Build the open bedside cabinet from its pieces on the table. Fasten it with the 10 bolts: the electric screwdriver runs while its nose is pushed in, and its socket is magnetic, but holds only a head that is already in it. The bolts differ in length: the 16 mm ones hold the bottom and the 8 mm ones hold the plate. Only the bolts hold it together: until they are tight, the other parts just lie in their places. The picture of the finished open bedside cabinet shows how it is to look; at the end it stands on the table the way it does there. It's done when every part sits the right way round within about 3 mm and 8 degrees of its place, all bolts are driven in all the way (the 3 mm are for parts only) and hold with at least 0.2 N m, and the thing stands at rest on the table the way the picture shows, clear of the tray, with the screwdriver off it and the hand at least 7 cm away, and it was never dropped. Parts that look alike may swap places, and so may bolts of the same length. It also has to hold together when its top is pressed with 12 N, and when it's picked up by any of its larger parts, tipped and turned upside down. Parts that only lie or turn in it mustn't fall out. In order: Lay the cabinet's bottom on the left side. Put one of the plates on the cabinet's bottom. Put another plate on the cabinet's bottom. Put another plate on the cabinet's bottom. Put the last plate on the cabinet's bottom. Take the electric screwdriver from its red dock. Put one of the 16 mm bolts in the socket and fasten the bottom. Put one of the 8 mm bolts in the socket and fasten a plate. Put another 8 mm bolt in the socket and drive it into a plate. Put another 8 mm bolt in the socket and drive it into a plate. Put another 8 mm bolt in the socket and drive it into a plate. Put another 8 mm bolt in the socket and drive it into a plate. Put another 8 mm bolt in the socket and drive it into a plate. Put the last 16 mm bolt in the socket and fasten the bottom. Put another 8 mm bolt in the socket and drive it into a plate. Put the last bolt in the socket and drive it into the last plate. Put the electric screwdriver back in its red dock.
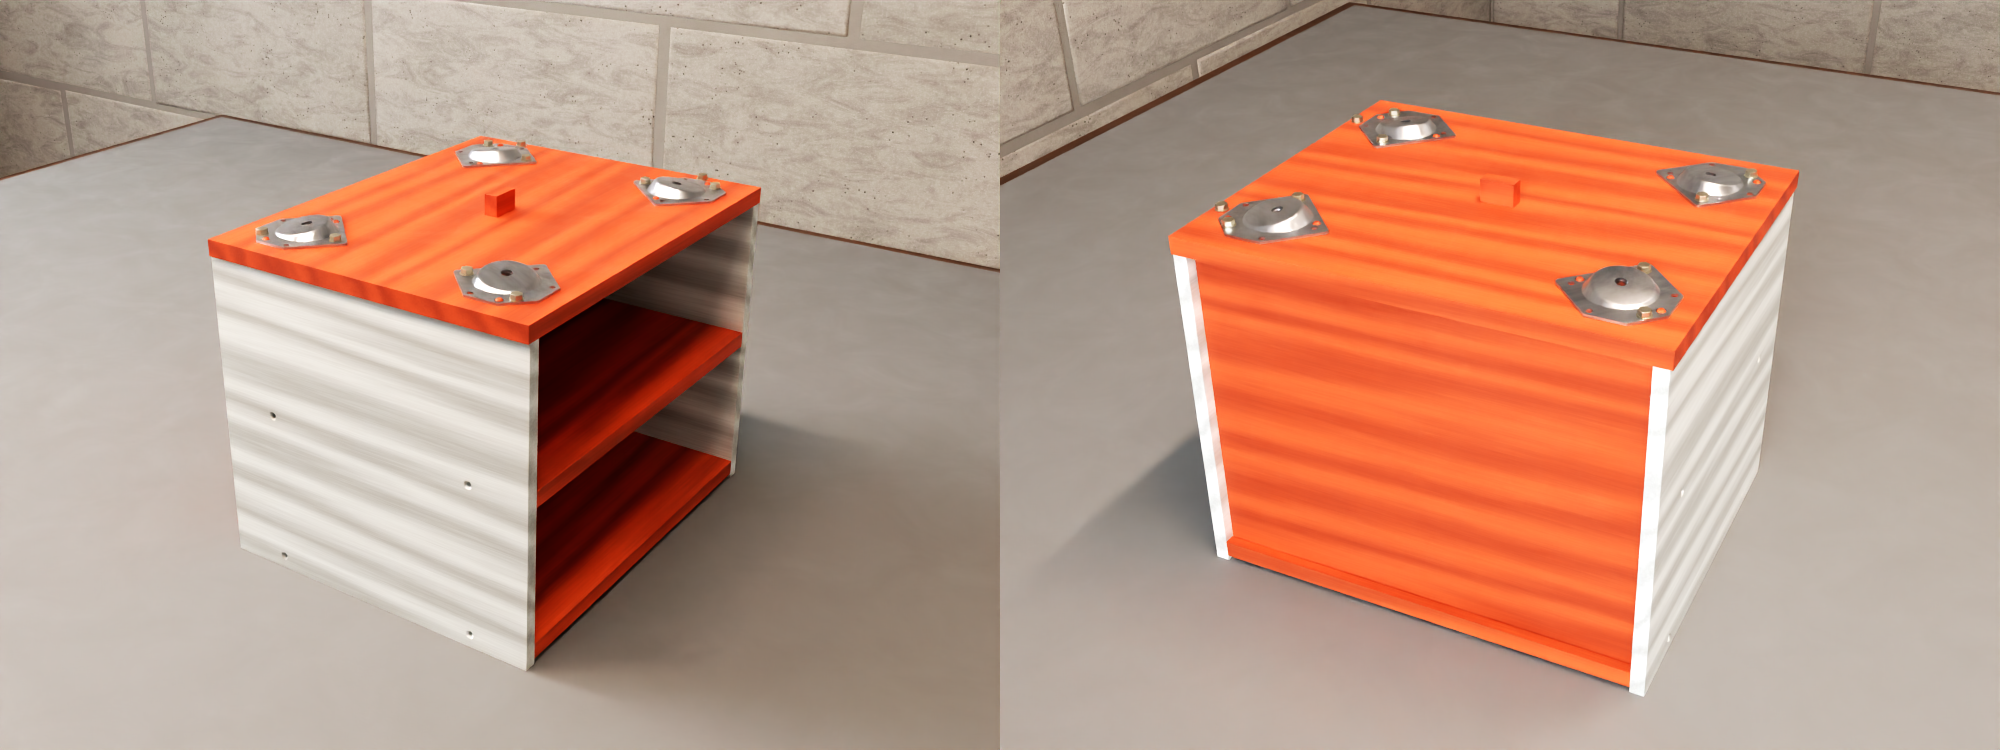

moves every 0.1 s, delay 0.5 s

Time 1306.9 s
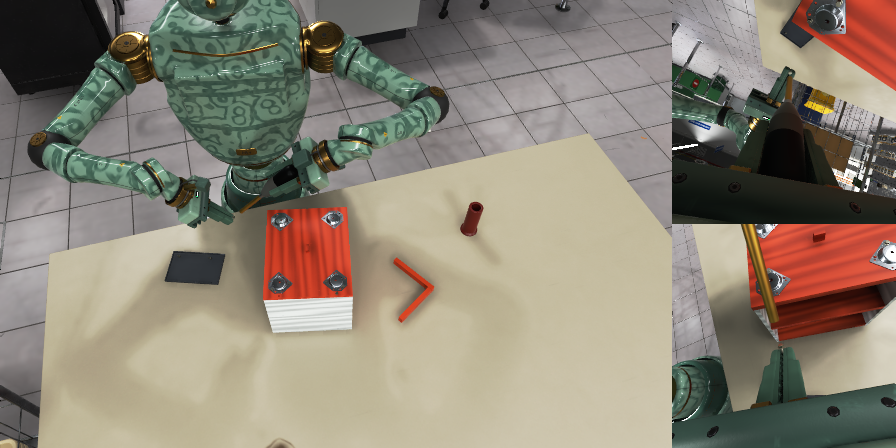C555 R433749430565576506509500400002e332712453 L462718432413546484527518405036e555713489

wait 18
R500499501
R503497501
R507494502
R507493502
R506493501
R507491500
R509489501
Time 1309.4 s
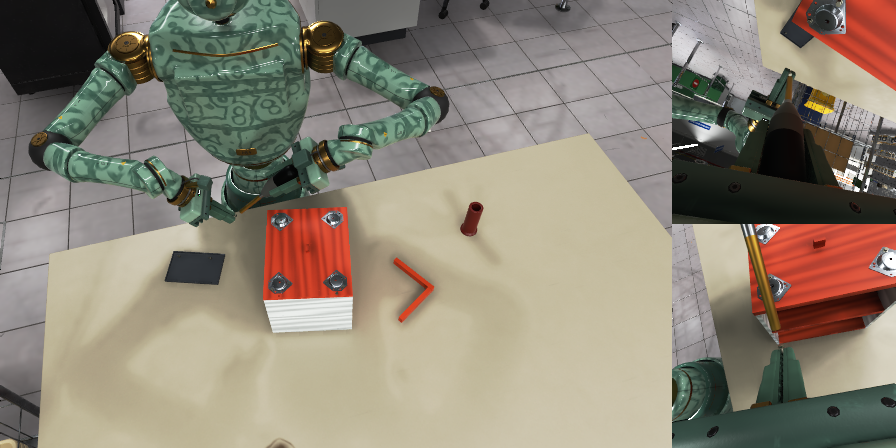C555 R434749430565576506509500400002e332712453 L462718432413546484527518405036e555713489

R508491501
R505495501500500499500 L498501501
hold
R501497501
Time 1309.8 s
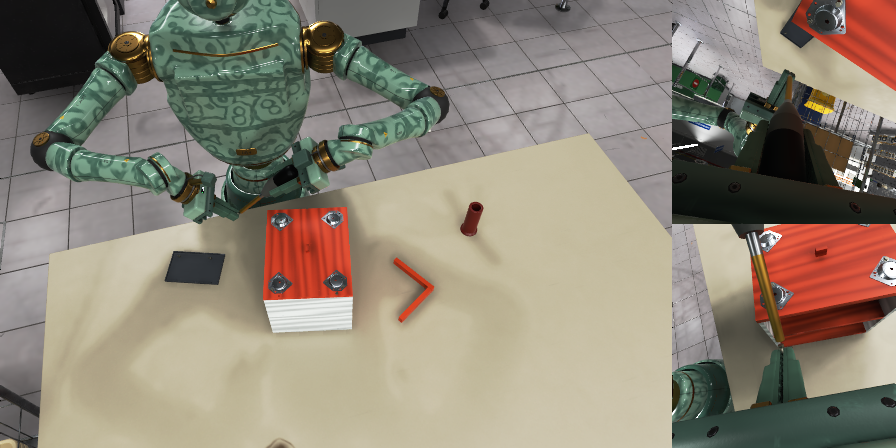C555 R437746430565576506509500400002e335711451 L462718432413546484527518405036e555713489

R499499501
R497501501
R498501502
R499500503
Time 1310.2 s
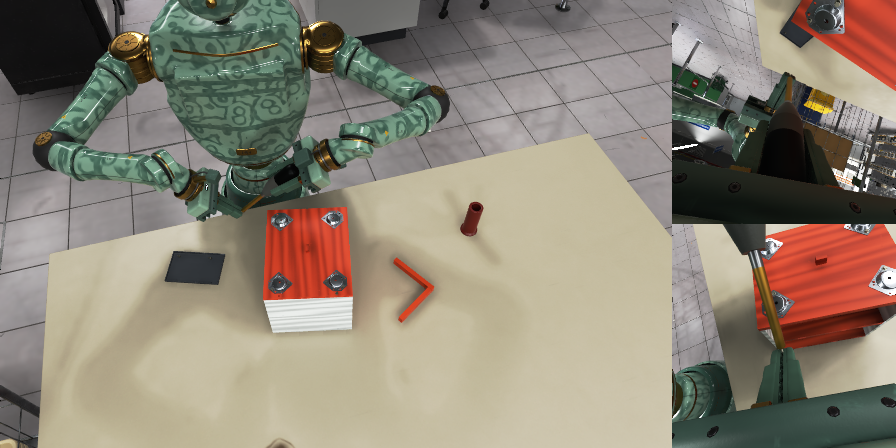C555 R439744430564577506509500400001e336710450 L462718432413546484527518405036e555712489

R500500503
hold
hold
R500499501
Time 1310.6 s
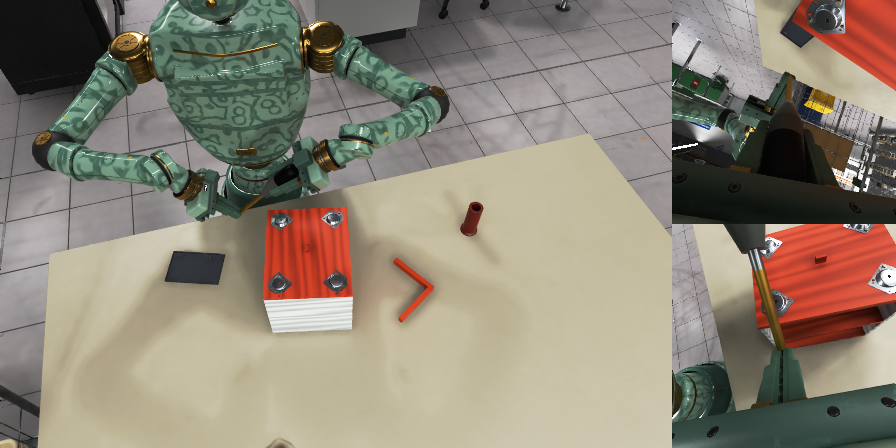C555 R438745430564576506509500400001e335710451 L462718432413546484527518405036e555713489

hold
hold
hold
hold
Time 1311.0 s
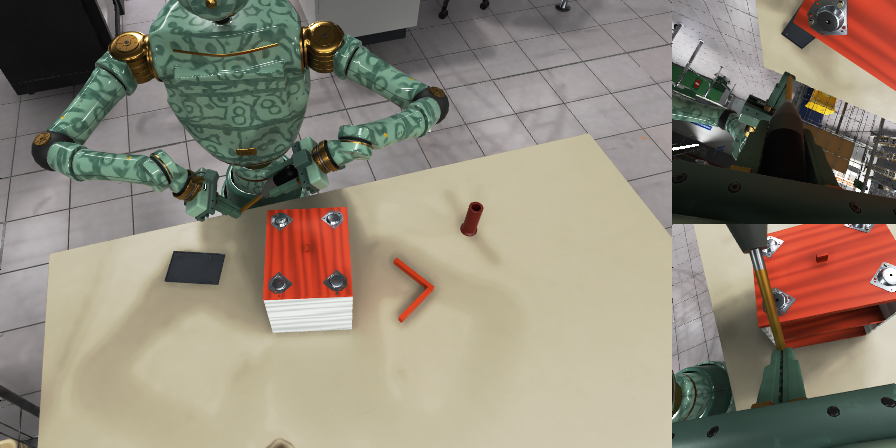C555 R438745431565576506509500400001e335711451 L461718432413546485526519405036e555713489

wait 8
R500499500
R500500499500500500514
R500500499500500500513 L500499500
hold
hold
hold
hold
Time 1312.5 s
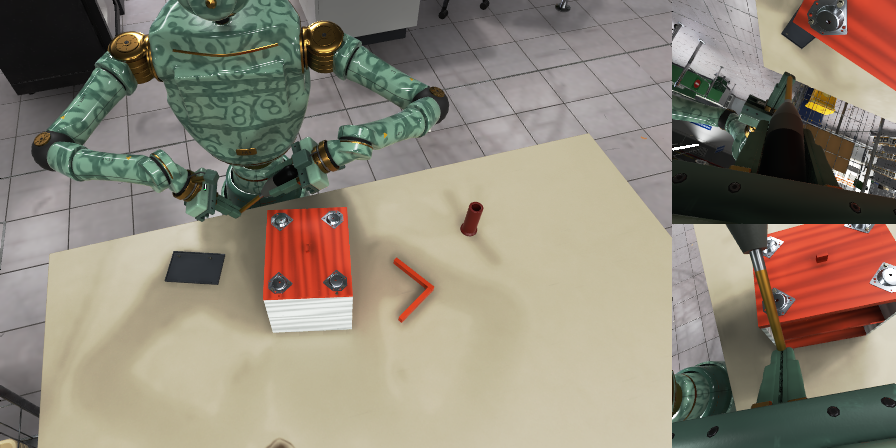C555 R438745431565576506509500400001e335711451 L461718432413546485526519405036e555713489

hold
hold
hold
hold
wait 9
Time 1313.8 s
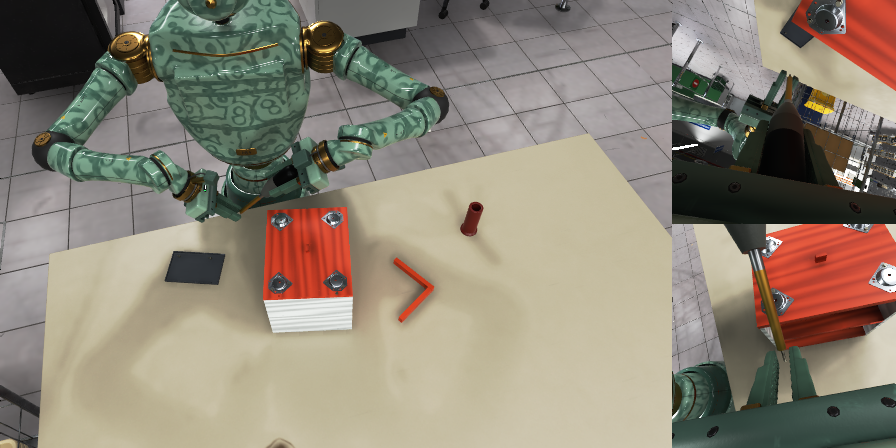C555 R438745430565576506509500400014e335711451 L461718432413546484527518405036e555713489

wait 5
R497499501
R489496501
R480498501501502502504 L502496500
R474513504506509507500 L507488499
R473528507511517513497 L510482492501499498500
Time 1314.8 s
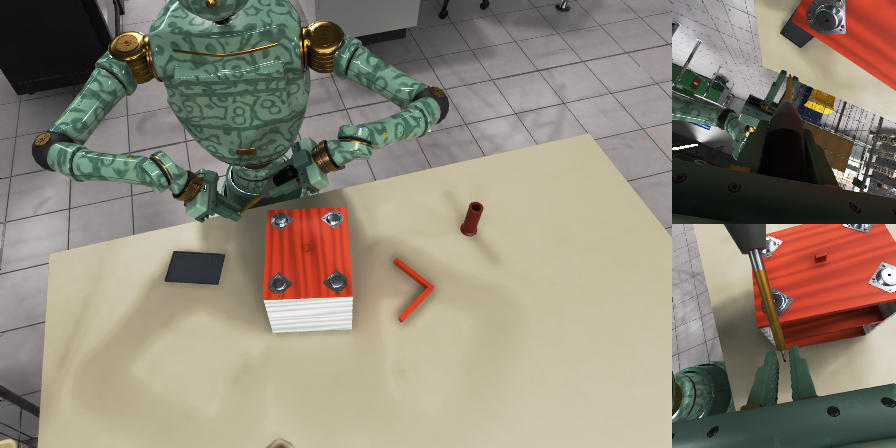C555 R438745430565576506509500400014e335711451 L461718432413546484527518405036e555713489

R476534507513522517500 L508484475504496491500
R478535507513524518500 L504489459506492484500
R478536506512525519500 L499494450508488479500
R479534507510526519500 L497497450508486477500
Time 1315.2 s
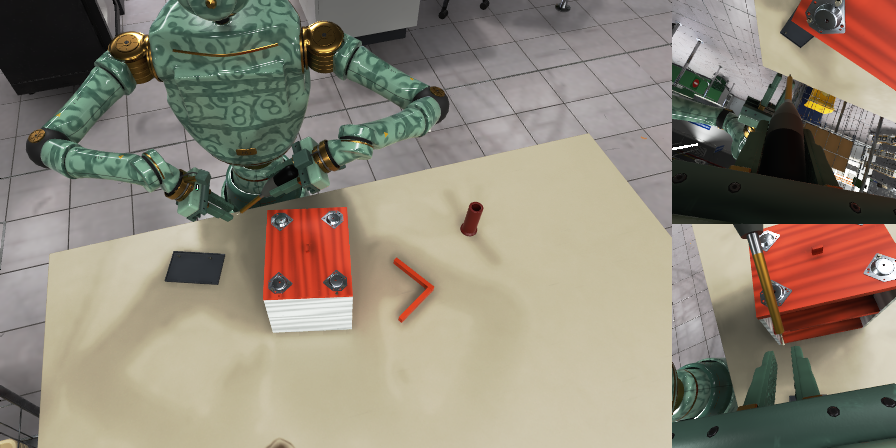C555 R430747431561579505503504400018e330710453 L463716431413546484527518405036e555712489

R480532507507527519500 L497498452507484476500
R481532507505527518500 L498499454506484476500e452459469
R480535508504527518500 L500498452506483476500
R480536508503526517500 L501497451504484477500
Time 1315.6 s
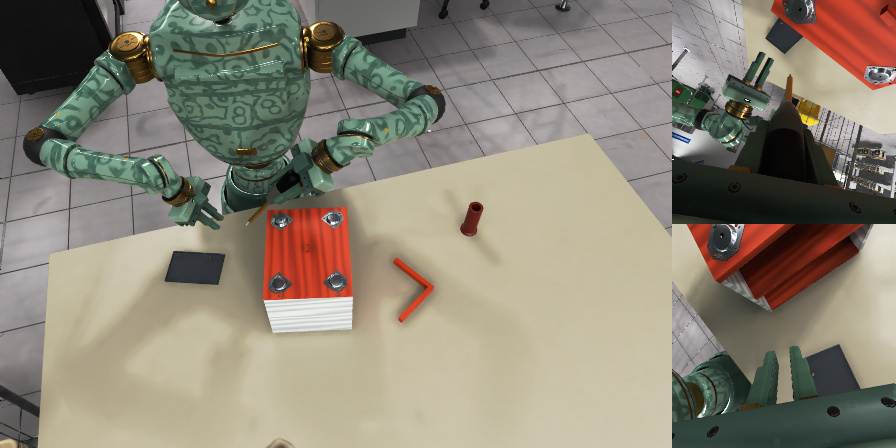C555 R421762434540591503466518408015e330710453 L465712416426565482540520410036e547702477

R482534507501520513500 L500499455502486481500
R486529506500513508500 L498502463501490486500
R492522503499506504500 L498508479500495493500
R496515501 L498511492
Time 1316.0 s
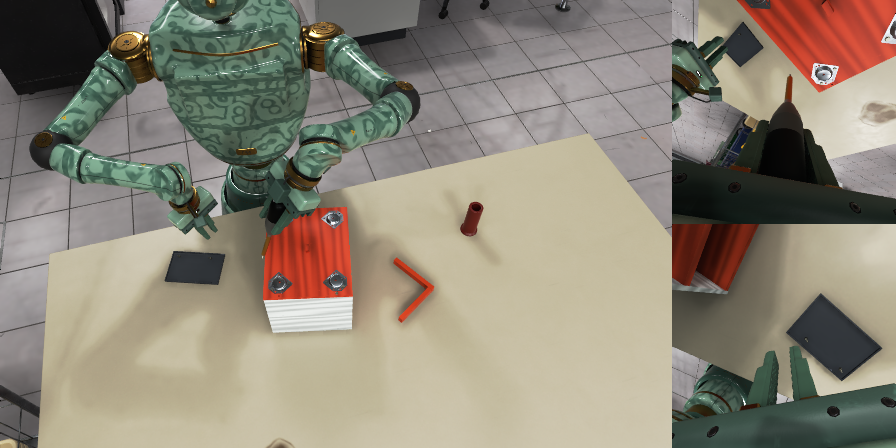C555 R412777437515599500428511431015e335712451 L464711396458588478564511424036e525685462

R499507501 L501507498
hold
R500499501
hold
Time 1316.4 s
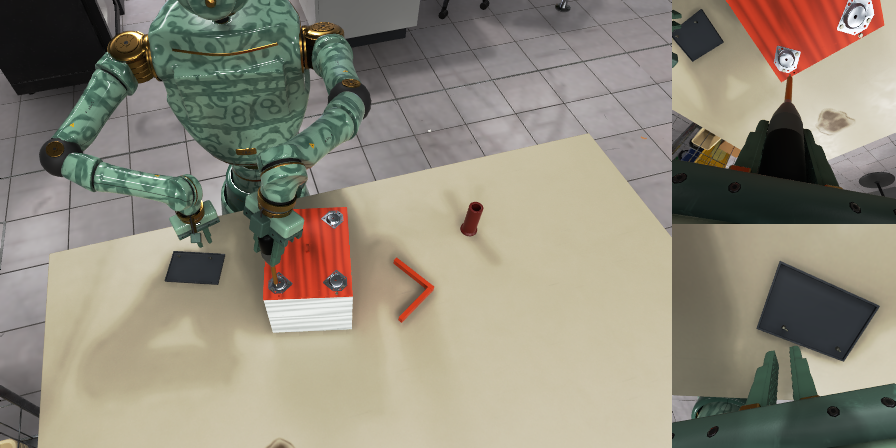C555 R406790438501600499414501448015e337717451 L463712380480595477576500434036e501680455

hold
hold
hold
hold
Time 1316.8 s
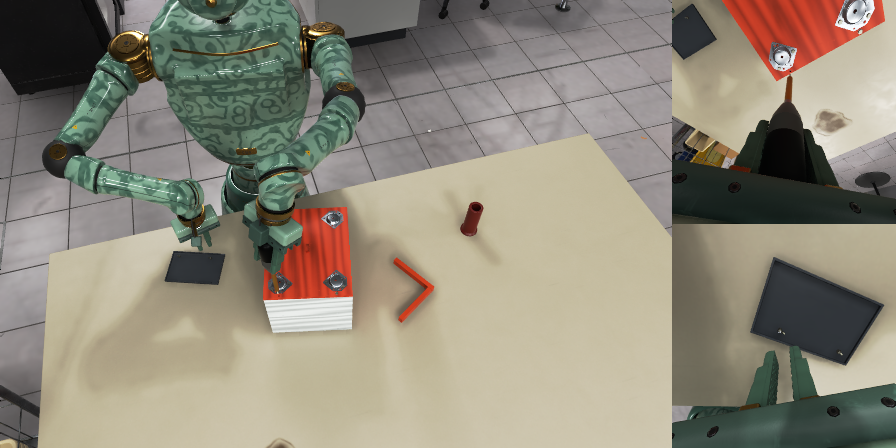C555 R406792438501600499414500448015e337718452 L463715379480595476576499435036e501681455

hold
hold
hold
hold
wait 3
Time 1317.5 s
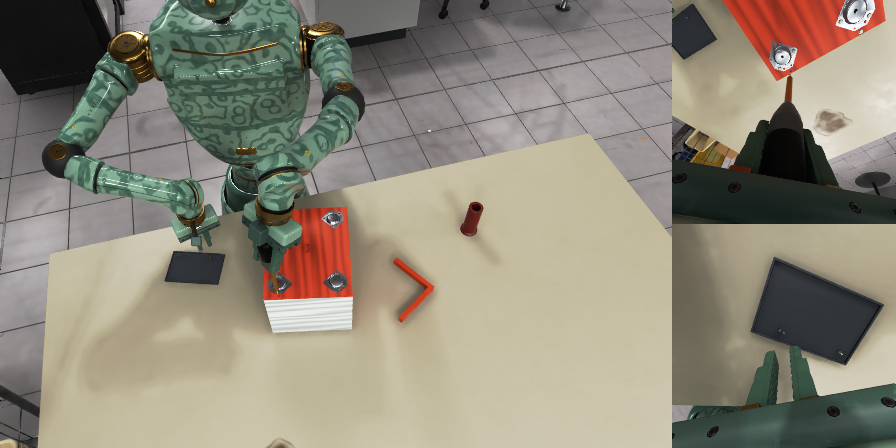C555 R406792438501600499414500448015e337718452 L463715379480595476576499435036e501681455

hold
hold
hold
hold
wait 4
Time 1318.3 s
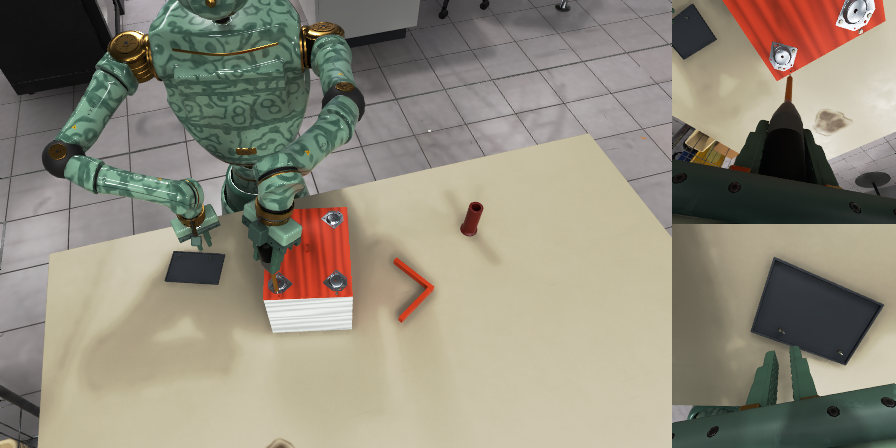C555 R406792438501600499414500448015e337718452 L463715379480595476576499435036e501681455

hold
hold
hold
hold
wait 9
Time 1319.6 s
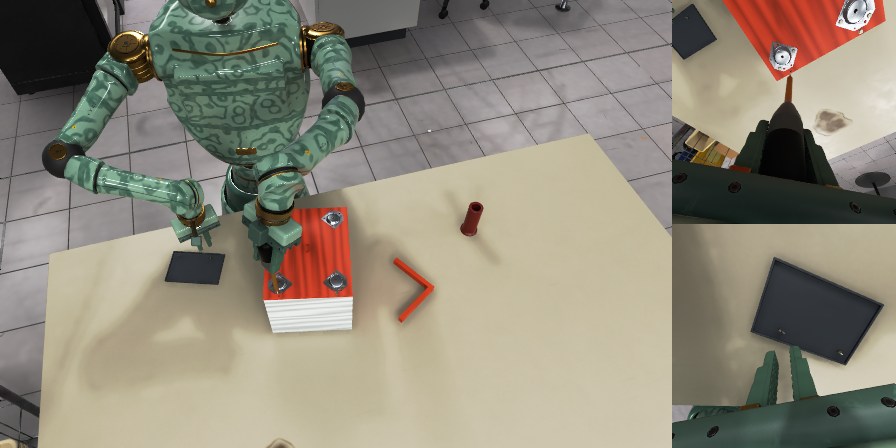C555 R406792438501600499414500448015e337718452 L463715379480595476576499435036e501681455

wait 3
R501503498500500500503 L500501502
R505511493 L500508503
R508517490500500500495 L501511503
R507519489 L501507502
R504517491
